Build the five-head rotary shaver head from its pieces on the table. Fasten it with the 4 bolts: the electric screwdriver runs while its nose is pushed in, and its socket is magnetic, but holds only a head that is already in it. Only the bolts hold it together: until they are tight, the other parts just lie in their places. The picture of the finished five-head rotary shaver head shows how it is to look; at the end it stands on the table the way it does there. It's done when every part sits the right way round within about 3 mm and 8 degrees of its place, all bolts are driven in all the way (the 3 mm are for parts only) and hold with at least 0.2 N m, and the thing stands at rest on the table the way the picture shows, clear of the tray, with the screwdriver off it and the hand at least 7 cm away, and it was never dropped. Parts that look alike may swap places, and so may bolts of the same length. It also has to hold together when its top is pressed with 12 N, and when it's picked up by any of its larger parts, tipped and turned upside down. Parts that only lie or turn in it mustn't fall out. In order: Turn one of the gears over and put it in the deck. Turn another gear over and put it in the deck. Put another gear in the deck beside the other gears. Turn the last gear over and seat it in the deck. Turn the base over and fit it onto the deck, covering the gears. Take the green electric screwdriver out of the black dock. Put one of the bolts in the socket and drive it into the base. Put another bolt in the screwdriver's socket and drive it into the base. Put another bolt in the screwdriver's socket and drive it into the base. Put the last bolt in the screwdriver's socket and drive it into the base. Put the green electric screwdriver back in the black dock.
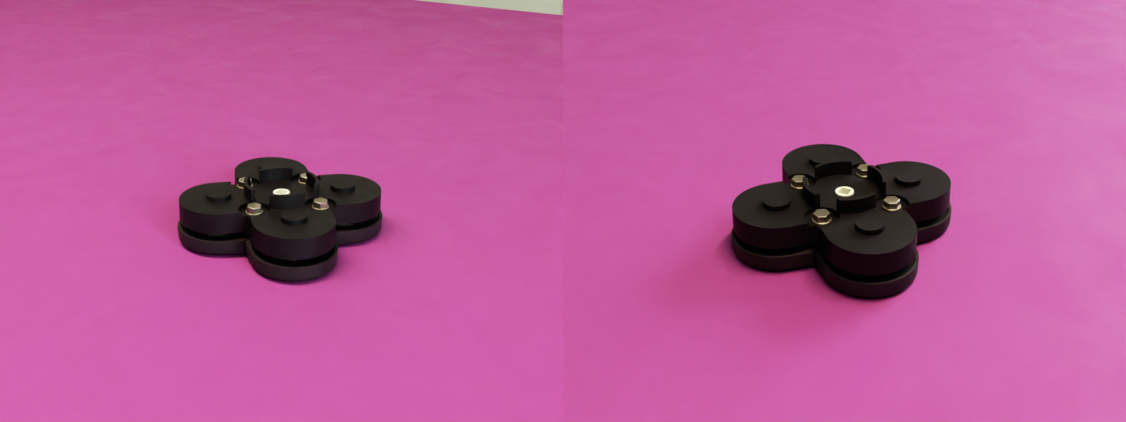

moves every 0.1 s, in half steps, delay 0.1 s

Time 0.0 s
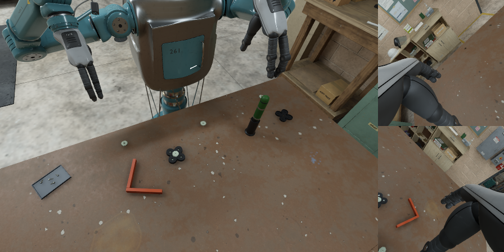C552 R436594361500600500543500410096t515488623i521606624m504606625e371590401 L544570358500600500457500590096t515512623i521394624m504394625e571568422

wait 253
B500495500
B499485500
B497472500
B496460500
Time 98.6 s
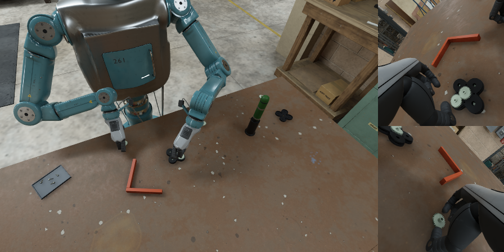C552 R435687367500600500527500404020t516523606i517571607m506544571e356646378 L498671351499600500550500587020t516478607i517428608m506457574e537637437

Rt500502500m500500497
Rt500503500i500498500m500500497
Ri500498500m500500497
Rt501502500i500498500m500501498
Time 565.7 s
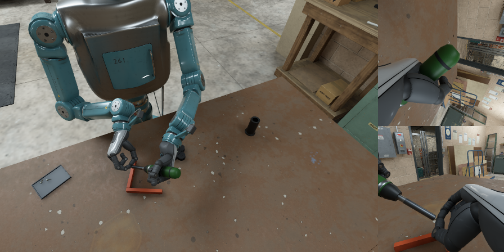C552 R455661328552564443440480422000t518540606i520552607m506545563e379660397 L474630305436459435485423563000t535436603i520463568m505462566e509644423

Rt500499500i500501500
hold
Rt500497500i500502500
Rt500497500i500503500
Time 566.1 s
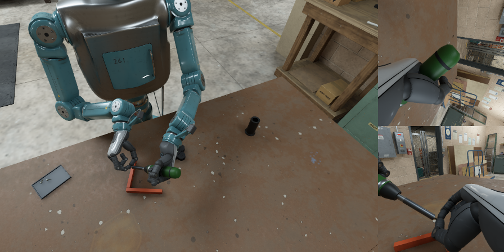C552 R455662328552564443440480422000t518539606i519553607m506545563e379660397 L474630305436459435485424563000t535436603i520463568m505462566e509644423

Rt500495500i500506500m500500501 Lm500491491
Ri499506500m500499505
Rm500500506
Rm500500506
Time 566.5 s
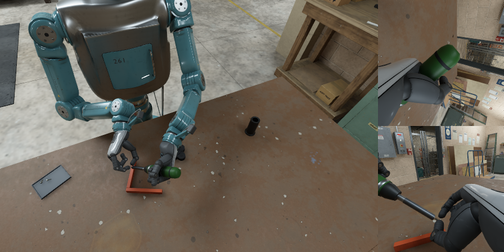C552 R455662328552564443440480422002t518535606i519559607m506544565e379660397 L474630305435459435485424563000t535436603i520463568m505462566e509644423

R498498501t500499500i499501500m500500506 Lm501490491
R488490511m500500502
R478480525i500501500m500500502e482500505
R486478536500496497500t500499501m500500502
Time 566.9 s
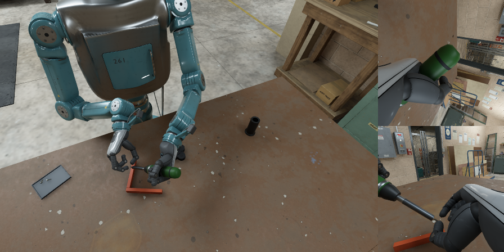C552 R454661329552564443440480422004t518533606i518561608m506544572e378660398 L474630305435459435485424563000t535436603i520463568m506462566e509644423

R502484545502492496500m500500502 L501498502500500497500
R526494558507486493500 L507498520495500486500
R543500568508480490500m500500501e501504522 L514496544489498474500
R551506572509476489500 L517496556487496468500
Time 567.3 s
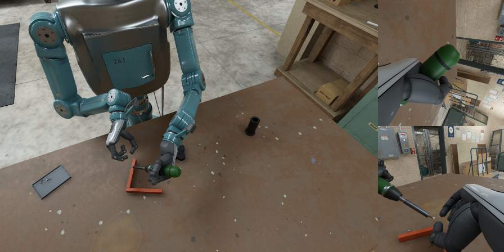C552 R454658338558563448444484418005t518533606i518562608m506544573e376661401 L474630307434461436482425564000t535436603i520463568m506462566e510644424

R553508572509476489500 L516494557487496465500i501491491m500490492
R553508572508476487500e506506523 L516494557487498465500
R552508574508476487500 L516494557486498466500
R547514560508480490500 L514496558486498466500
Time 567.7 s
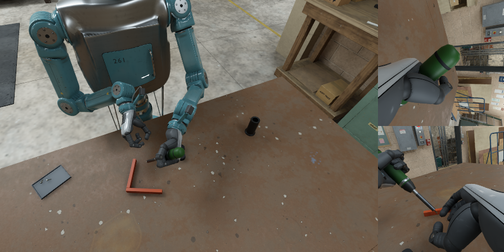C552 R465659353569561461457492410006t518532607i518562608m506544574e377662406 L477630318428471437465437569000t535436603i520462568m505462566e515650435

R544522542507486493500 L513496560486498466500
R541534520504492495500e514500502 L514496558486496466500
R537546504 L517496556486496466500
R534550496 L517496556486498466500m501491491e534500552
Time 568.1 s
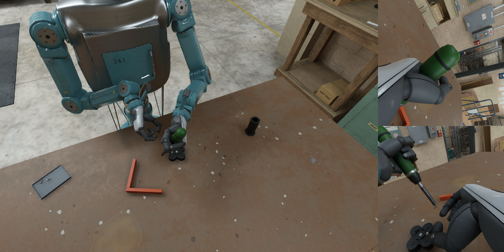C552 R476664364578557474468500405006t518532607i518562608m506544574e379663410 L481630332423484438448458574000t535436603i520462568m505462566e519654446

R533550494 L516496557486498466500i502492491
R521532495 L514498554487498468500
L511502546488498469500
L506514533492498479500
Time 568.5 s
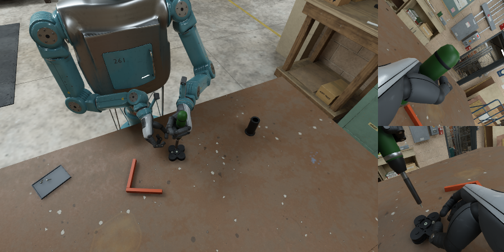C552 R483673363578557474469500405006t518532607i518562608m506544574e383663410 L485630344423497437438480576000t535436603i520462568m506462566e525654458

L502528516
L501536504
L500536500
L500524500i501492490
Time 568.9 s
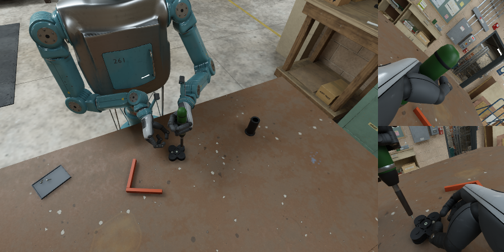C552 R483673363578557474469500405006t518532607i518562608m506544574e383663410 L485635348423501436436489576000t535436603i520462568m506462566e525655464

hold
hold
R500502500 Lm500490491
hold
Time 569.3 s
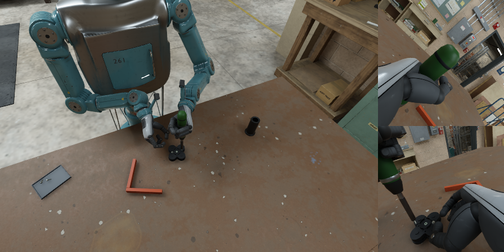C552 R483673363578557474469500405006t518532607i518562608m506544574e383663410 L485638348423501436436489576000t535436603i520463568m506462566e524655465

hold
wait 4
Li502492491
hold
hold
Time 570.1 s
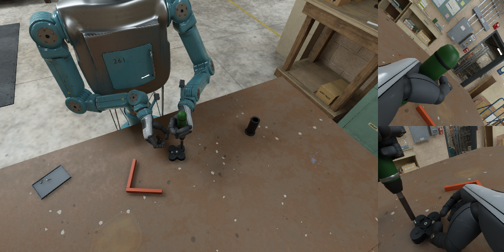C552 R483673363578557474469500405006t518532607i518562608m506544574e383663410 L485638348423501436436489576000t535436603i520463568m505462566e524655465

hold
hold
Lm500490492
hold
Li501492491
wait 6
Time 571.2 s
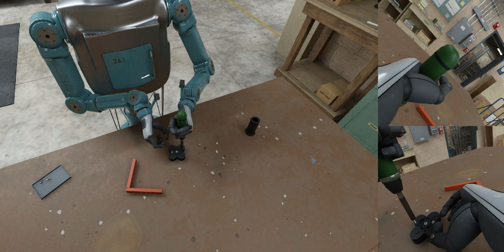C552 R483673363578557474469500405006t518532607i518562608m506544574e383663410 L485638348423501436436489576000t535436603i520462568m505462566e524655465

hold
hold
Lm501491491
hold
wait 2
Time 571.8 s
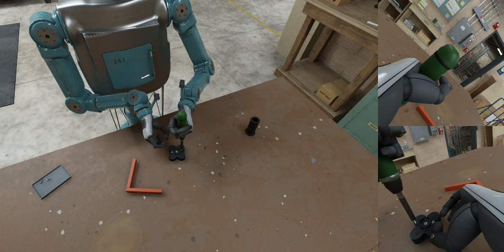C552 R483673363578557474469500405006t518532607i518562608m506544574e383663410 L485638348423501436436489576000t535436603i520463568m506462566e524655465

hold
hold
hold
hold
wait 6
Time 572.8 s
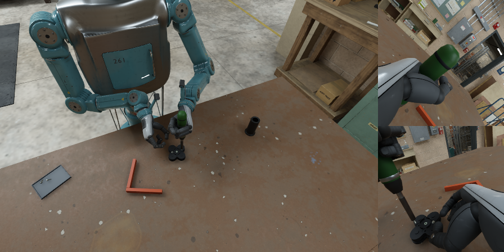C552 R483673363578557474469500405006t518532607i518562608m506544574e383663410 L485638348423501436436489576000t535436603i520463568m506462566e524655465

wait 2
L497504500
L497508500m500490492
L497510500
L498510501
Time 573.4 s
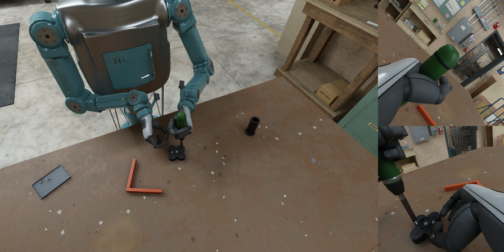C552 R483673363578557474469500405006t518532607i518562608m506544574e383663410 L485639348423501436436489576000t535436603i520462568m505462566e524656465

L498508501
L500504500
L500502500
L500502500
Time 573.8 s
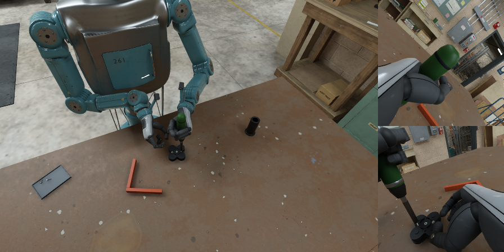C552 R483673363578557474469500405006t518532607i518562608m506544574e383663410 L485641348423501436436489576000t535436603i520462568m505462566e523656466

L500502500
hold
L500500500m500491491
hold
Le480510502
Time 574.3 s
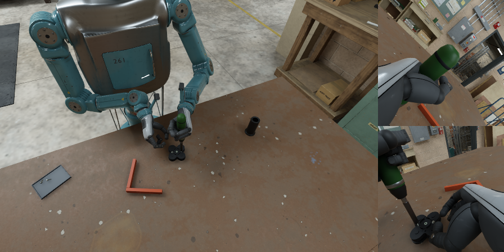C552 R483673363578557474469500405006t518532607i518562608m506544574e383663410 L485641348423501436436489576000t535436603i520462568m505462566e523656466

hold
hold
hold
hold
hold
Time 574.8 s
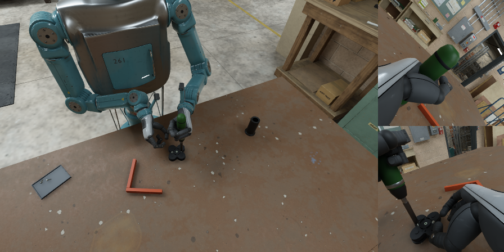C552 R483673363578557474469500405006t518532607i518562608m506544574e383663410 L485641348423501436436489576000t535436603i520463568m506462566e520657466

hold
Lm501490491
hold
hold
Li501492490
hold
hold
hold
hold
hold
hold
Li502492491
Lm500490492
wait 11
Li501492490m500491491
hold
L500504500
L500510500
L500512500
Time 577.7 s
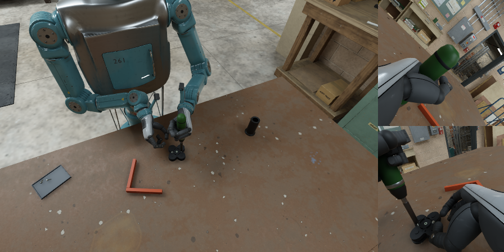C552 R483673363578557474469500405006t518532607i518562608m506544574e383663410 L485642348423501436436489576000t535436603i520463568m505462566e520657466

L500512500
L500516500
R500500500 L500520500
L500522500m501490492
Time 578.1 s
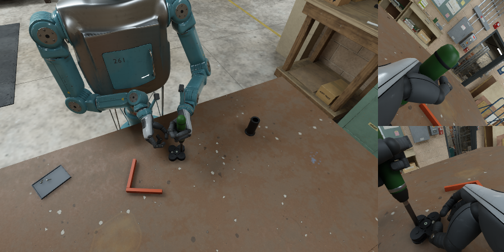C552 R483673363578557474469500405006t518532607i518562608m506544574e383663410 L485643348423501436436489576000t535436603i520463568m505462566e520657466

L501524502i501492491
L501530502
L503534500
L502538499i501492491
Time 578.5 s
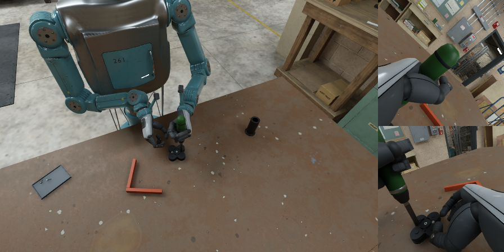C552 R483673363578557474469500405006t518532607i518562608m506544574e383663410 L485644348423502436436491576000t535436603i520462568m506462566e520657467

L503540500
Lm499490491
L503540500
hold
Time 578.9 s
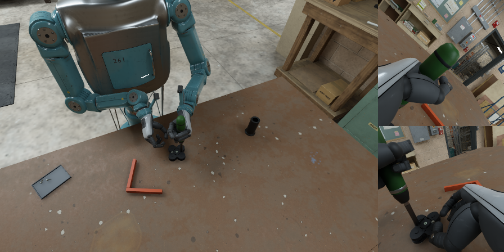C552 R482673364578557474469500405006t518532607i518562608m506544574e383663410 L485645348423504436436491576000t535436603i520462568m506462566e520657466

hold
hold
hold
L503540500i500492490
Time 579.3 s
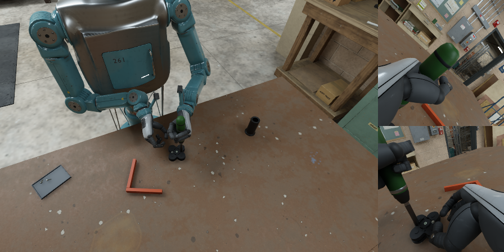C552 R482673364578557474469499405006t518532607i518562608m506544574e383663410 L485645348423504436436491576000t535436603i520462568m506462566e520657466

hold
hold
L504540502
Lm499490491
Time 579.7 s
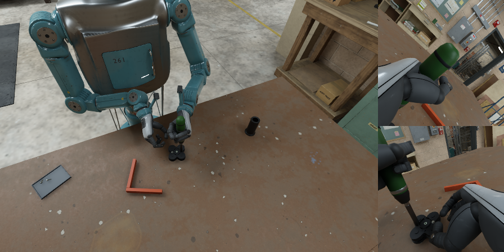C552 R482673364578557474469499405006t518532607i518562608m506544574e383663410 L484645348423504436436491576000t535436603i520462568m506462566e520657466

hold
hold
hold
L503540500
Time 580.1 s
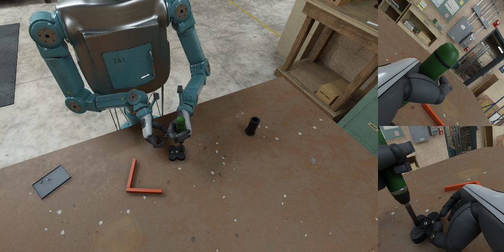C552 R482673364578557474469499405006t518532607i518562608m506544574e383663410 L484645348423504436436491576000t535436603i520462567m505462566e520657466

hold
hold
hold
L503540500
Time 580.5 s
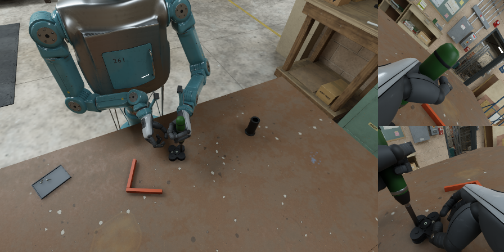C552 R482673364578557474469499405006t518532607i518562608m506544574e383663410 L484645348423504436436491576000t535436603i520462567m505462566e520657466

hold
hold
L506540501
Lm499490492
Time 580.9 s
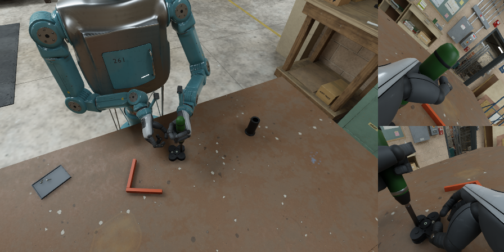C552 R482673364578557474469499405006t518532607i518562608m506544574e383663410 L484645348423504436436491576000t535436603i520462567m505462566e520658466

L503540500
L503540500
hold
L504542502500502507500
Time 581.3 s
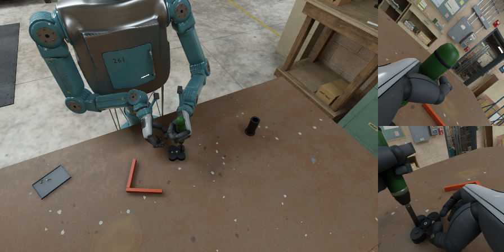C552 R482673364578557474469499405006t518532607i518562608m506544574e383663410 L484646348423504436436491576000t535436603i520462568m505462566e520658466

hold
L504540499m500490491
hold
L503540500
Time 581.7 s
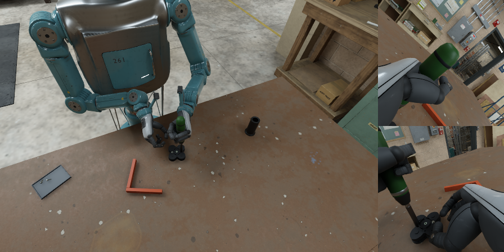C552 R482673364578557474469499405006t518532607i518562608m506544574e383663410 L485646348423504436436491576000t535436603i520462568m505462567e520657466

hold
Le425526516
hold
hold
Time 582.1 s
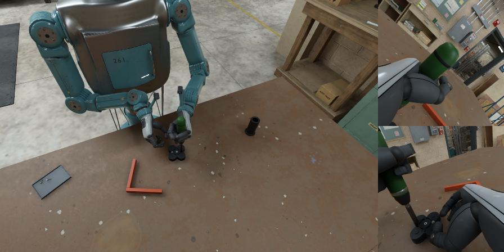C552 R483673364578557474469499405006t518532607i518562608m506544574e383663410 L485646348423505436436491576000t535436603i520462567m506462566e515659467

hold
hold
hold
L498538501
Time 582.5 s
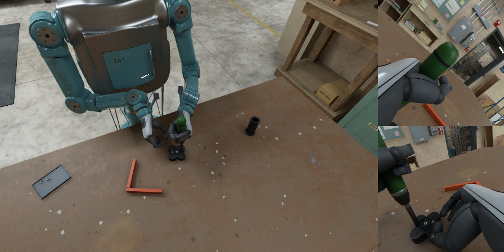C552 R482673364578557474469499405006t518532607i518562608m506544574e383663410 L485646348424505435435491576000t535436603i520462567m506462566e508661467

Li501492491
hold
hold
hold
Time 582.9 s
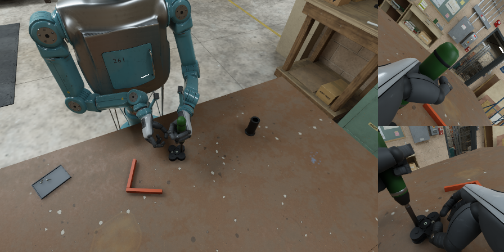C552 R482673364578557474469499405006t518532607i518562608m506544574e383663410 L485646348424505435435491576000t535436603i520462567m506462566e508661467

hold
Li500492491
hold
hold
hold
hold
hold
hold
hold
Lm499490492
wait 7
Lm499490491
hold
hold
hold
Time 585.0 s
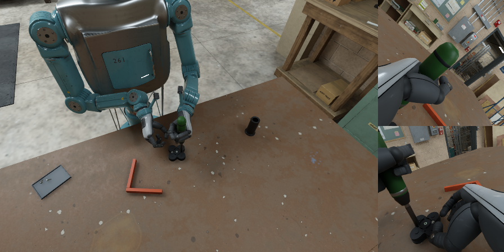C552 R482673364578557474469499405006t518532607i518562608m506544574e383663410 L485646348424505435435491576000t535436603i520462567m505462566e508661467

hold
hold
hold
hold
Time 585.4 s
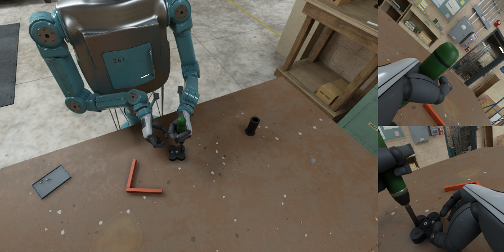C552 R482673364578557474469499405006t518532607i518562608m506544574e383663410 L485646348424505435435491576000t535436603i520462567m505462566e508661467

hold
hold
hold
Lm500490491
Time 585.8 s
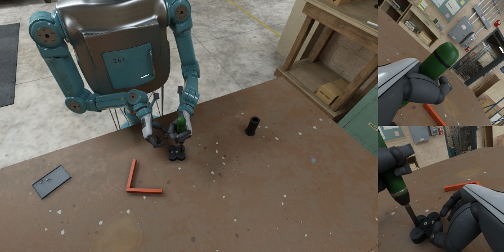C552 R482673364578557474469499405006t518532607i518562608m506544574e383663410 L485646348424505435435491576000t535436603i520462567m505462566e508661467

hold
hold
hold
hold
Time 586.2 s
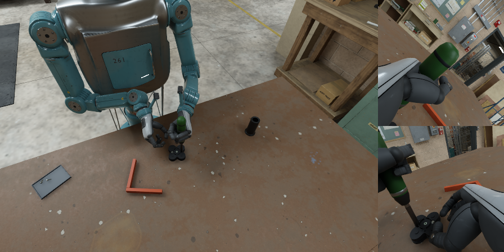C552 R482673364578557474469499405006t518532607i518562608m506544574e383663410 L485646348424505435435491576000t535436603i520462567m506462566e508661467

hold
hold
hold
hold
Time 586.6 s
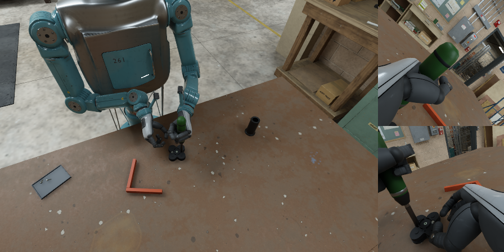C552 R482673364578557474469499405006t518532607i518562608m506544574e383663410 L485646348424505435435491576000t535436603i520462567m506462566e508661467

hold
hold
hold
hold
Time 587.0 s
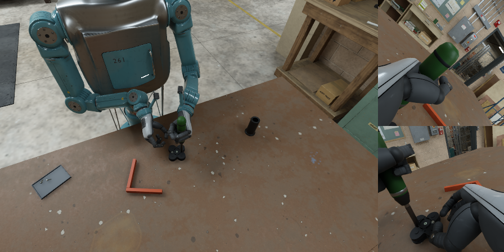C552 R482673364578557474469499405006t518532607i518562608m506544574e383663410 L485646348424505435435491576000t535436603i520462567m506462566e508661467

hold
hold
hold
hold
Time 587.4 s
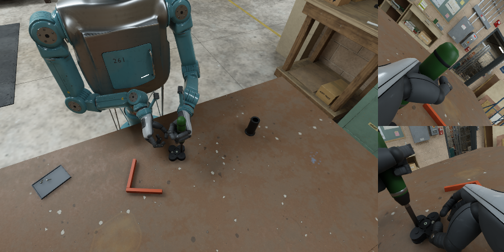C552 R482673364578557474469499405006t518532607i518562608m506544574e383663410 L485646348424505435435491576000t535436603i520462567m506462566e508661467

hold
Lm499490492
hold
hold
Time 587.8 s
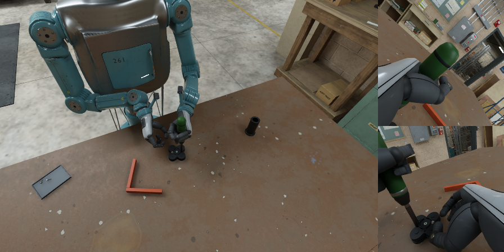C552 R482673364578557474469499405006t518532607i518562608m506544574e383663410 L485646348424505435435491576000t535436603i520462567m506462566e508661467

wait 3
Lm499490491
hold
hold
R500502497
R473488500501502502500 L499530491506502508500
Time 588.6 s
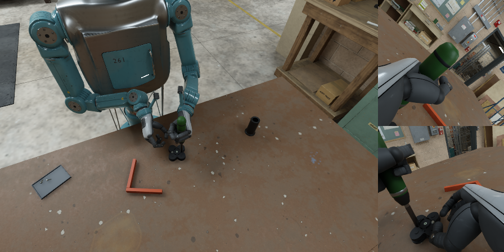C552 R482673364578557474469499405006t518532607i518562608m506544574e383663410 L485646348424505435435491576000t535436603i520462567m505462566e508661467

R437472505502504503500i500499500e451500503 L501520480516502508500
R416472495504512509500 L503520469524504510500e509494464
R416484481506524515500t500501500 L505524462529502509500e524488454
R415492469507530520500 L506528459530500508500m500490492e530484449
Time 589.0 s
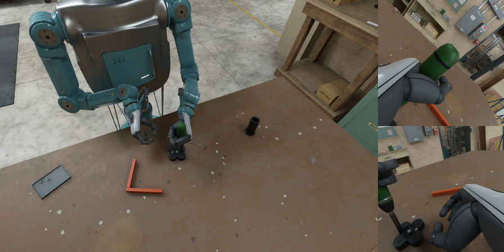C552 R469668363574561470463500407005t518532607i518561608m506544574e375663411 L485647343423511437436478574000t535436603i520462567m505462566e506661462

R413496466508530521500 L506530459532500507500e532480445
R412496462507528520500t500501499i500498499 L504528463531502505500m501490492e534476451
R412498462508526519500t500503498i500496498m500500497 L504526470527502503500i501492491e534476459
R411502460508524519500t501505498i501495498 L503518483517500503500
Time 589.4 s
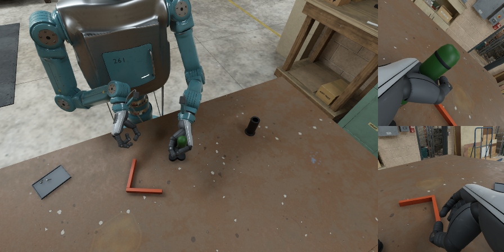C552 R449667356557572460444498417003t518534606i518560607m506544574e371662412 L486650335423523441437461567000t535436603i520462567m505462566e513657449

R410506458509520516500m500500497 L502510496
R408508460509516513500t500498502i500502502m500500503e454488486 L501502502
R409508461508514511500t499497502i499503502 L501496502
R409508461508512511500m500500502 L500494497i502492491
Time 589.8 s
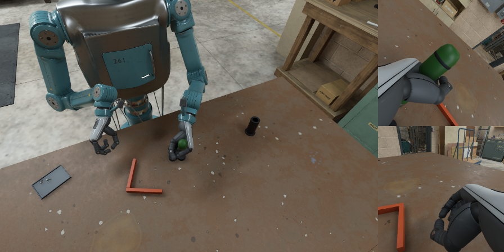C552 R429668347543580459434497425000t518536606i519558607m506544573e363661410 L486649333423525442437457565000t535436603i520462567m505462566e515655445

R409508461510512510500m500500501e445478488 L501492492
R409506464510512510500 L502486489e514488488
R409504468510514510500t500501500i500499500 L502482489
R409504471510518510500 L503488493e515490490
